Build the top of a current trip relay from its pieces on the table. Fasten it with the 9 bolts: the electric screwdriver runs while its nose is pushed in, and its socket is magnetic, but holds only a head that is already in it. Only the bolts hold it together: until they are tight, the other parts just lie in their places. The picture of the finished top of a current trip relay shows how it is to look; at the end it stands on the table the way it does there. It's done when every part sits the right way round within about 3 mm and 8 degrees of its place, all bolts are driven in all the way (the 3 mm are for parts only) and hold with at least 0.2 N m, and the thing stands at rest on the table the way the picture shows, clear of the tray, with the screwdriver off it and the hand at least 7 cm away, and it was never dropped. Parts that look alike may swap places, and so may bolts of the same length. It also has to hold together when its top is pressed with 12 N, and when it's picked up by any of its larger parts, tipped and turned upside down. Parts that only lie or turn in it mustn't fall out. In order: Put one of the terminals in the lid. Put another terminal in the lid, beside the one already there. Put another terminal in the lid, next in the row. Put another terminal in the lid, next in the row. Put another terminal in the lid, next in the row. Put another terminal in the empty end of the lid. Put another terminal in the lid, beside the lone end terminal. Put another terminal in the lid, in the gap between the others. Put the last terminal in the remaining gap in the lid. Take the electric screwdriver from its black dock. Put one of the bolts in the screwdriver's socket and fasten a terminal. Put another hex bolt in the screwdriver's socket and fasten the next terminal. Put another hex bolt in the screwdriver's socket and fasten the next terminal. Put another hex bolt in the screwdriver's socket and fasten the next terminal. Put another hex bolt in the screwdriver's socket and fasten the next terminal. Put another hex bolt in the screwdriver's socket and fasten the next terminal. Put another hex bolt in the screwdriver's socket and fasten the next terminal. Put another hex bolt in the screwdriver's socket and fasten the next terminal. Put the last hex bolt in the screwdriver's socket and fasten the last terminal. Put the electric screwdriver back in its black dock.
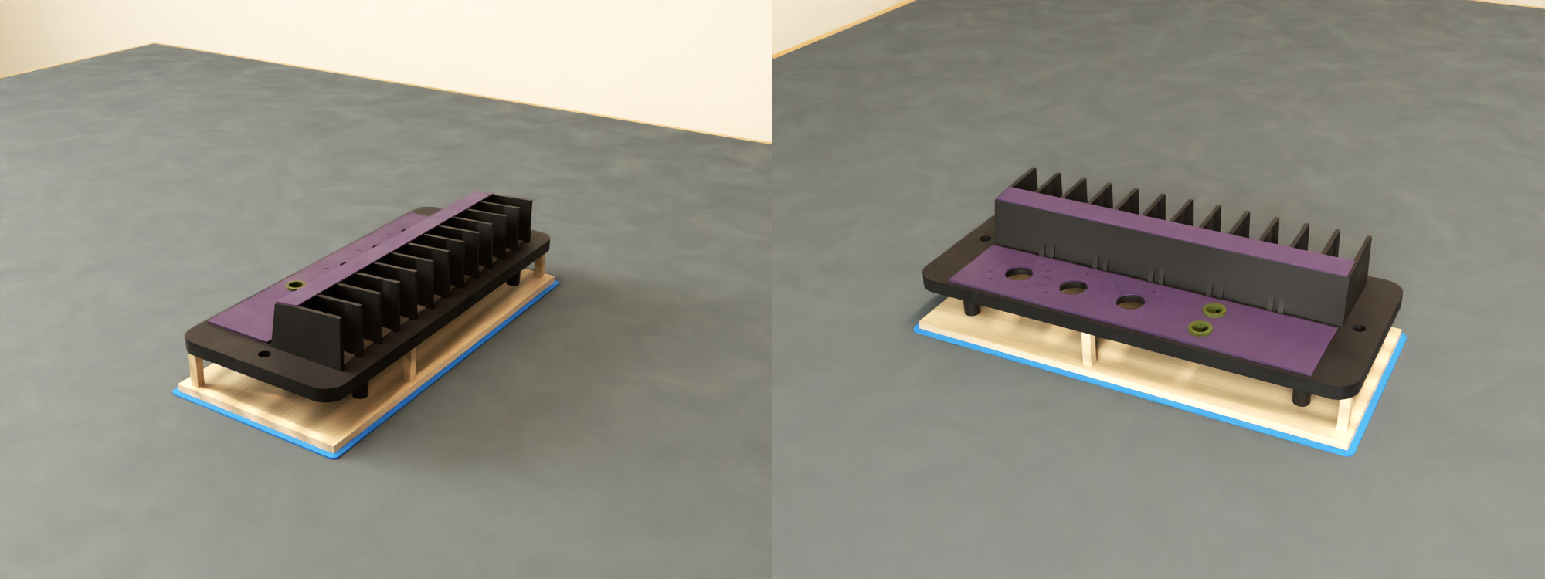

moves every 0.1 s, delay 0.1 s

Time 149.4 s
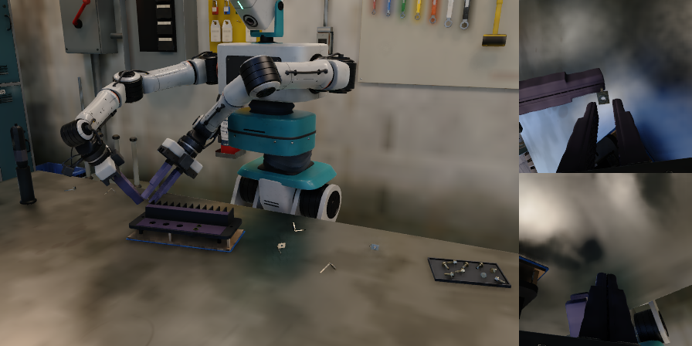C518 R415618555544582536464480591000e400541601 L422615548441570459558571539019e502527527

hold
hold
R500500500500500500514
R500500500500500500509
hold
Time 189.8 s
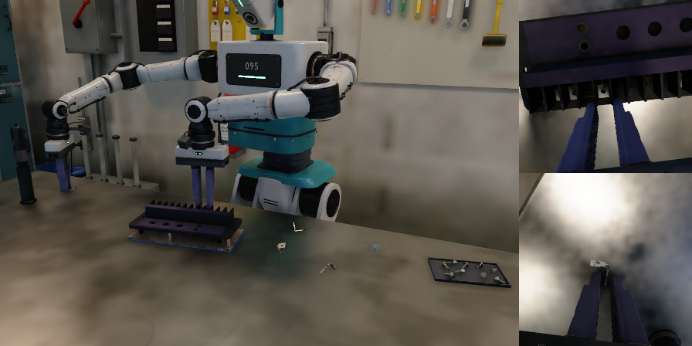C518 R341626601500600500504500400013e385538659 L465614527500600501403500522020e536538505

hold
R500499500500499500487
hold
R500500500
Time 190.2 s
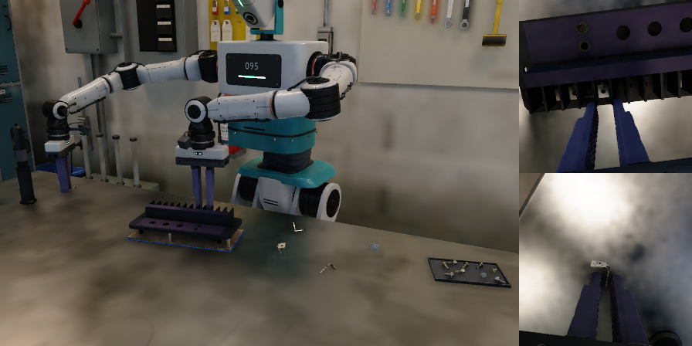C518 R341626601500600500505500400011e385537659 L465614527500600501403500522020e536538505

hold
hold
hold
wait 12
R500498500
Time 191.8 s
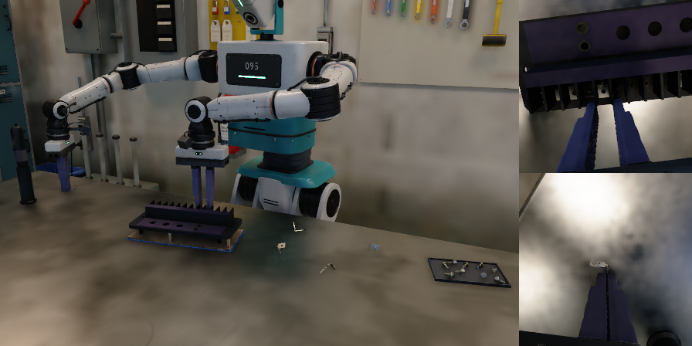C518 R341626601500600500505500400000e385537659 L465614527500600501403500522020e536538505

R501494499
R504489497499501499500
R509487494498501497500
R520488488497502494500
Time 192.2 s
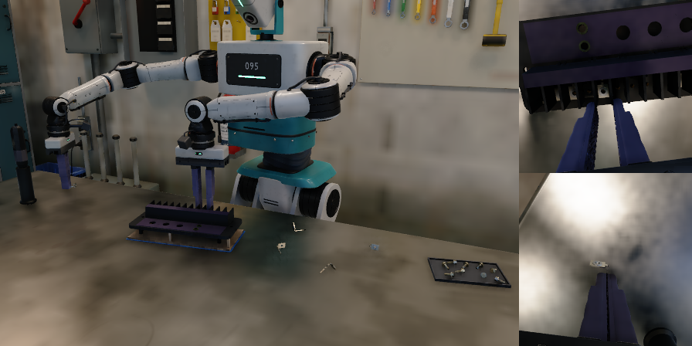C518 R343622600502600499504499400000e385536660 L465614527500600501403500522020e536538505

R532491482495503491500
R541494477494504489500e500497502
R546496473493505487500
R548497471492505486500
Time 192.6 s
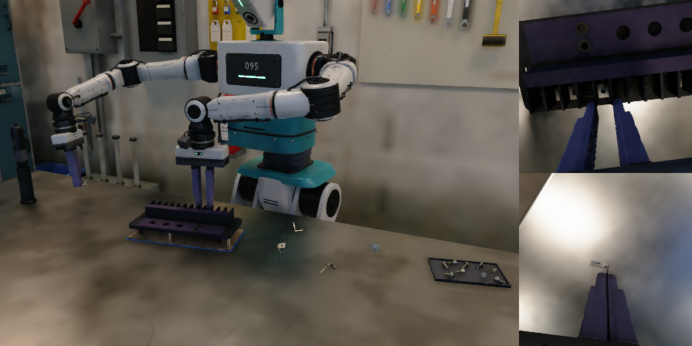C518 R361619590517598489497490401000e385536661 L465614527500600501403500522020e536538505

R548499472493505485500
R547499472493504485500
R546498472493504485500
R547497472493504485500 L500497501
